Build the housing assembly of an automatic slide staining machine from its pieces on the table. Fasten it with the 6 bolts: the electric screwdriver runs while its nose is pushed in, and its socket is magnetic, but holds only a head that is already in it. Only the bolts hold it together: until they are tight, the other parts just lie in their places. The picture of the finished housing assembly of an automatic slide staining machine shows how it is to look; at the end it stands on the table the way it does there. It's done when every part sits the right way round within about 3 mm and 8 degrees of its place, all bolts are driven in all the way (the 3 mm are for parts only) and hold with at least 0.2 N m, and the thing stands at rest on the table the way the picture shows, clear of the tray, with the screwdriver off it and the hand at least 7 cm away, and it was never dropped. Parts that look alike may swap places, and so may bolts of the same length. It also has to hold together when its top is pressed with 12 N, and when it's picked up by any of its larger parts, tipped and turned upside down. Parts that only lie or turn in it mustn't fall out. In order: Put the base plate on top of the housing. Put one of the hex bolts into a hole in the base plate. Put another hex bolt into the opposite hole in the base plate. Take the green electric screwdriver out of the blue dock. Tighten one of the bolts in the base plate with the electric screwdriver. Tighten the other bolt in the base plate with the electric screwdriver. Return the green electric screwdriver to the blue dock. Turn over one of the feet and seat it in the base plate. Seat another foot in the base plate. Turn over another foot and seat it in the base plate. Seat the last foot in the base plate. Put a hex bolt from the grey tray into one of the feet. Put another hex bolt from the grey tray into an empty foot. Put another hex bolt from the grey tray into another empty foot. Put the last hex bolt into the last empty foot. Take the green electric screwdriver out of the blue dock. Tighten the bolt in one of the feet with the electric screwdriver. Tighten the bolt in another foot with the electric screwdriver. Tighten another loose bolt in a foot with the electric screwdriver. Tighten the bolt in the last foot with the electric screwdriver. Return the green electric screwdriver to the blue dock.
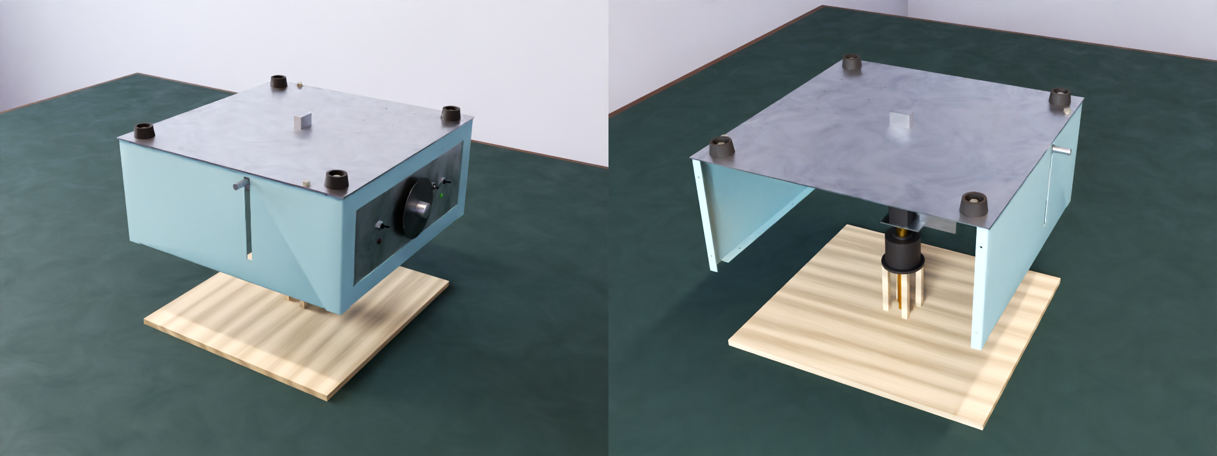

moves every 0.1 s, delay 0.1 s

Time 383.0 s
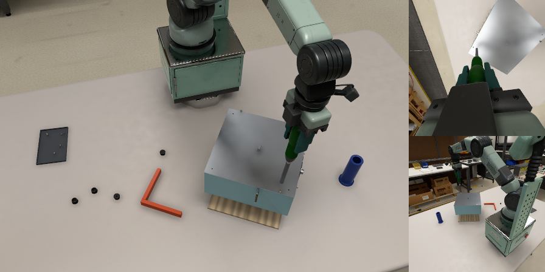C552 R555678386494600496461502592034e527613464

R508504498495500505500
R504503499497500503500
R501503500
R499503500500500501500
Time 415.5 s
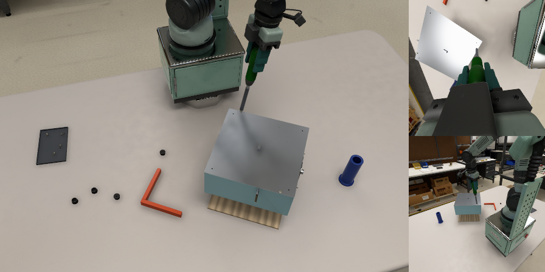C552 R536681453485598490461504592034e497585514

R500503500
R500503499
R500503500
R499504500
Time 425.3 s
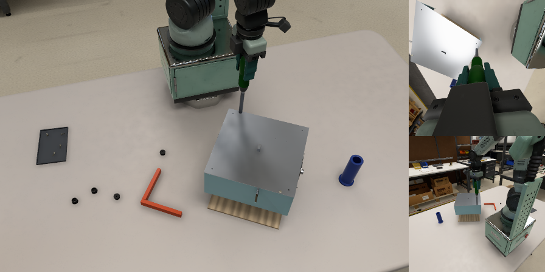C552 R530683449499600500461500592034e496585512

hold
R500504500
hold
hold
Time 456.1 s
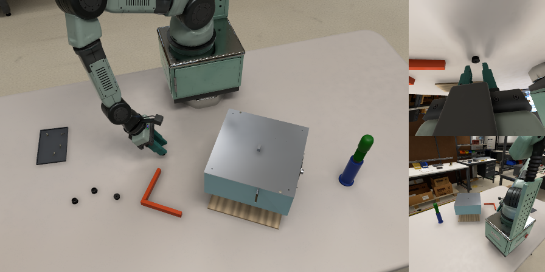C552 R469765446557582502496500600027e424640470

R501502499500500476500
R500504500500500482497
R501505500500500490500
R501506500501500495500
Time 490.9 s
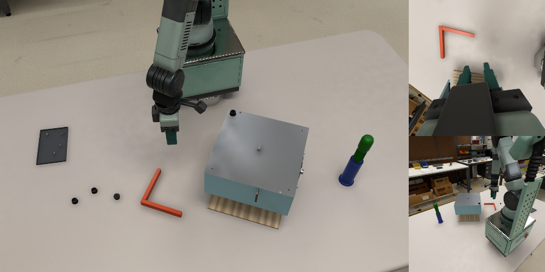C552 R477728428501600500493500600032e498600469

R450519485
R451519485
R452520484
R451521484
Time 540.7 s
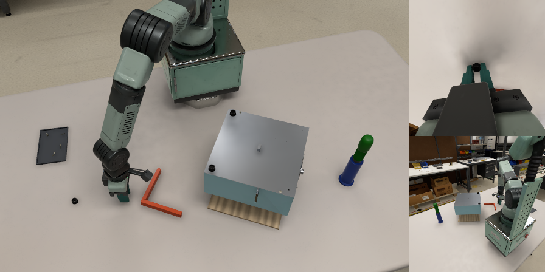C552 R442771404500600500498500600018e470643437

R520470492
R528465490
R536464487
R542466485
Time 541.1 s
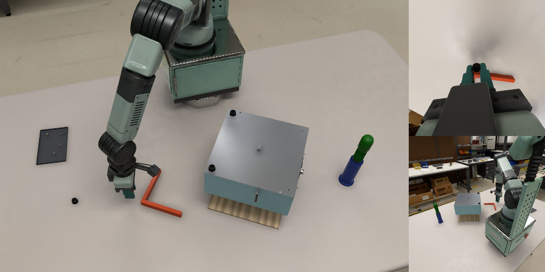C552 R449759401500600500498500600018e478634439

R547467483
R548469482
R548471482
R549471484501499500500
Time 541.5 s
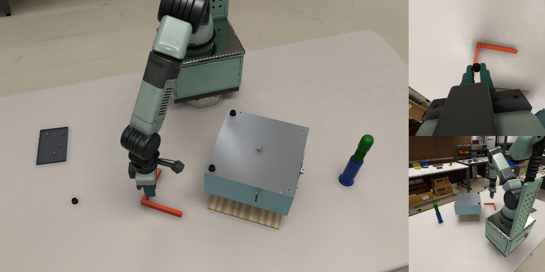C552 R467746394500600500498500600018e493626443

R549472485
R551471484
R551472485
R551473486
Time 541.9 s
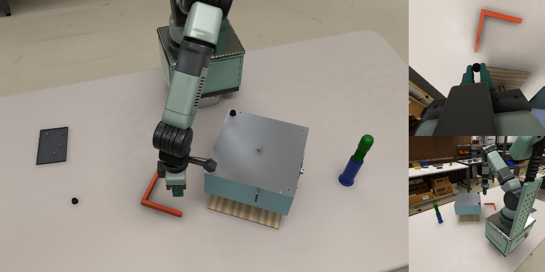C552 R488734388500600501497499600018e507622447

R550475487
R551476488500499500500
R552477490
R553480493
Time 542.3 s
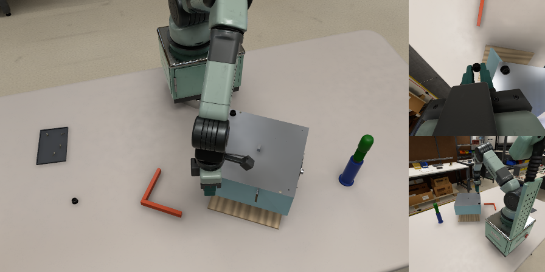C552 R509723382500600500496500600018e517621451

R554482496
R557484500
R556487502
R557489502
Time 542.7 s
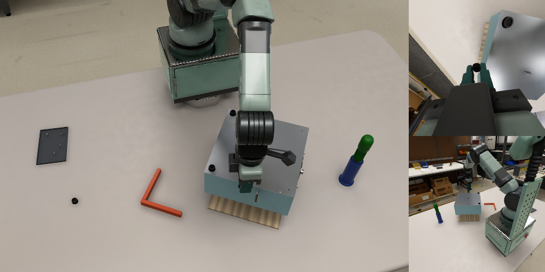C552 R531715380500600501496499600018e527622454

R552495502
R546502503
R535506503499499500500
R523506502
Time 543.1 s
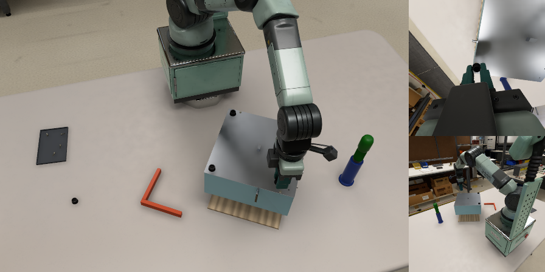C552 R553712381500600501496499600018e536626456

R512504501
hold
R501501500
hold
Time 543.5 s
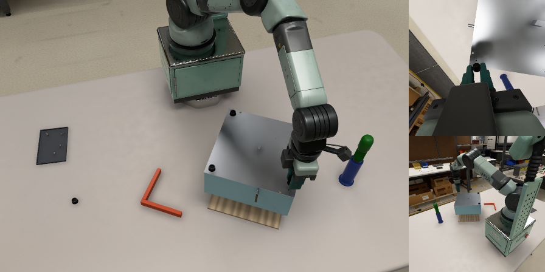C552 R559714382500600500495500600018e539629457

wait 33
R500501500
R500504500
R500509500
R500514500
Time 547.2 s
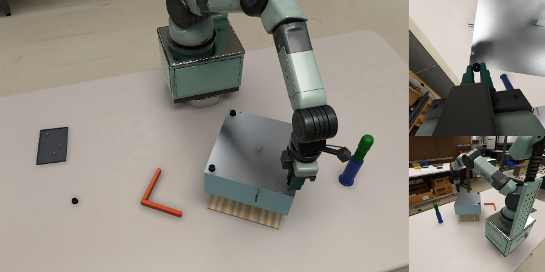C552 R559715382500600500495500600018e539629456

R500517500
R500515500
R500511499
R500505499
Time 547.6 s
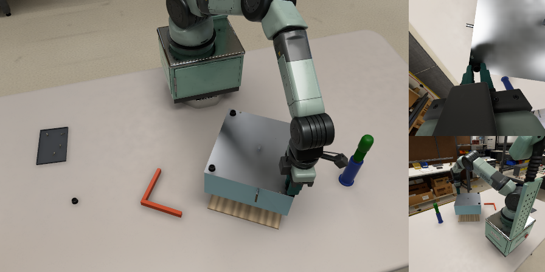C552 R559722382500600500495500600018e540631455

R501502500
hold
R501501500500500500509
hold
hold
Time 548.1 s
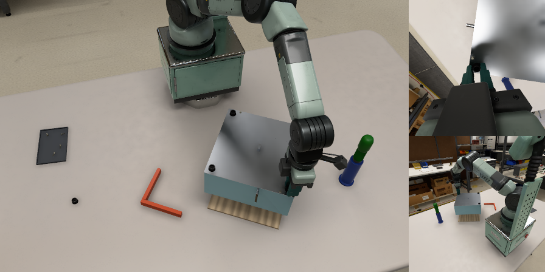C552 R559722382499600500495500600019e540632455

hold
hold
hold
hold
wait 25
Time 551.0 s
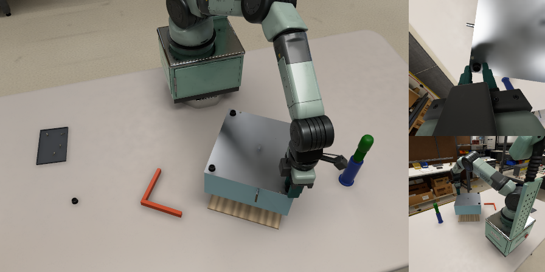C552 R559722382500600500495500600027e540632455

hold
hold
hold
hold
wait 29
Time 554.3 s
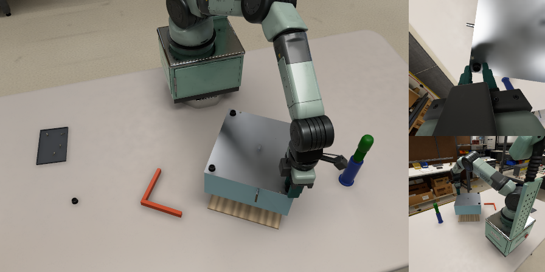C552 R559722382500600500495500600027e540632455

R500500500
R499498501
R498494501
R493488499
R485484498
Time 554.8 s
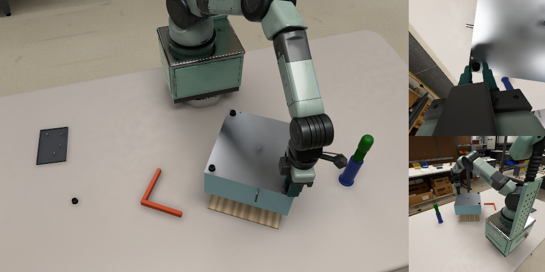C552 R559721382500600500495500600027e540631455

R471484498
R459485498500501500505
R449490498
R446496499
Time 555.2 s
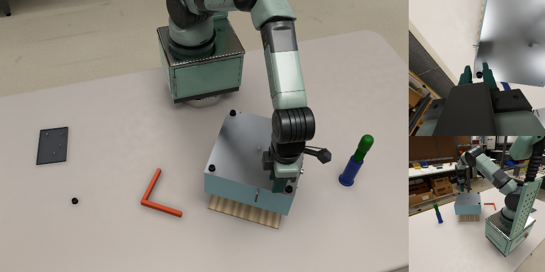C552 R546715381500600500496500600027e534625456

R442501500
R444503500
R443506500
R443509501
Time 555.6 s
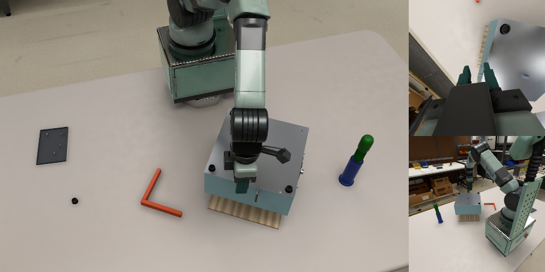C552 R523715381500600500496500600032e524620455

R444511503
R443513505
R445514506
R443516507
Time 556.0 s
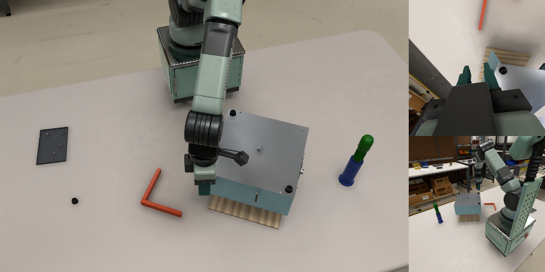C552 R499720382500600500496500600032e514618452

R446518508
R446519510500501500500
R447520509
R447520508
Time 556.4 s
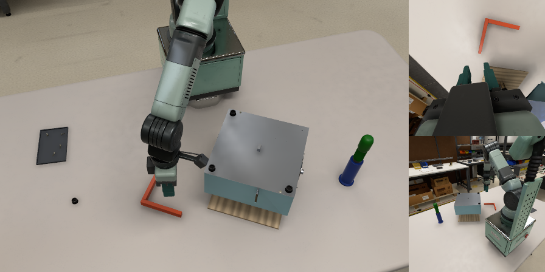C552 R477727386500600500497500600032e502620448

R447519508
R445519509
R445519509
R444520510
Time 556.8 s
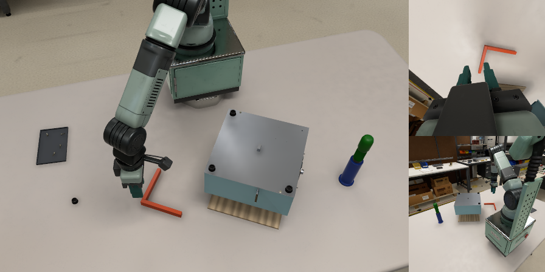C552 R455735389500600500497500600032e489624444

R447519511
R449519511
R448520512
R448520511
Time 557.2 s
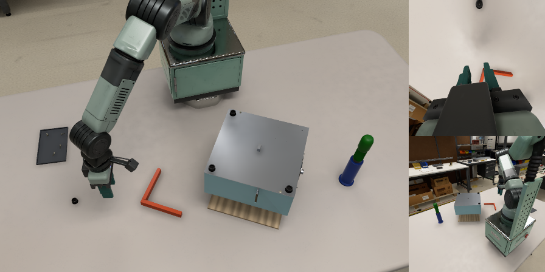C552 R433743394500600500497500600032e474630442

R450522509
R451525508500501500500
R455528508
R464527507
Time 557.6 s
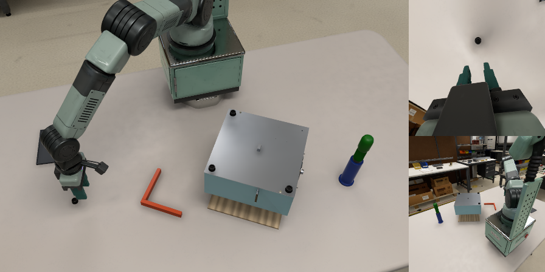C552 R412753398501600500498500600032e459641442

R475522505
R485517503
R493509501
hold
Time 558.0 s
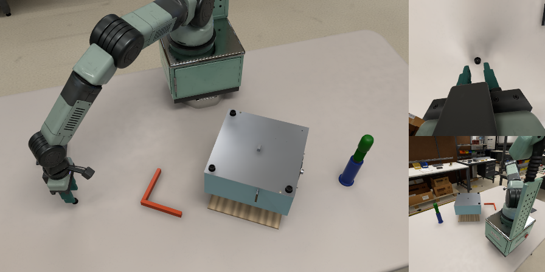C552 R403762400501600500498500600032e451651442

hold
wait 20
R500501500500500500497
R500503500
R500507501
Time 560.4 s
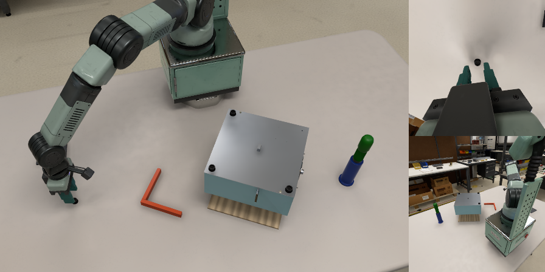C552 R403762400500600500498500600032e450651442

R500512501500500500497
R501516501
R501517501
R500515501
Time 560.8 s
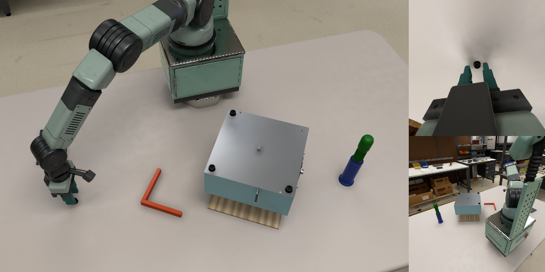C552 R403766400501600500498500600028e449655441

R499510501
R499506500500500500503
hold
hold
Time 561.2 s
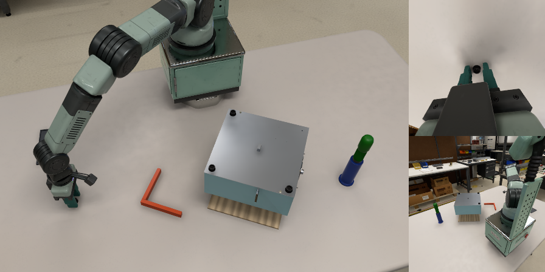C552 R403771400500600500498500600028e449658441

R500500500500500500497
hold
hold
R500500500500500500497
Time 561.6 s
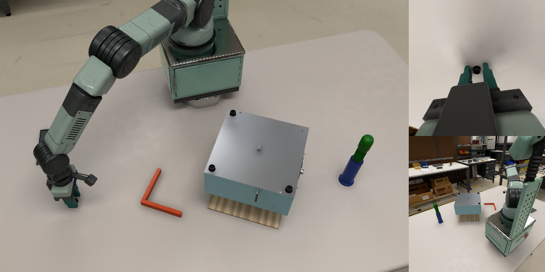C552 R403771400500600500498500600028e448658441

hold
R500500500500500500497
hold
R500500500500500500497
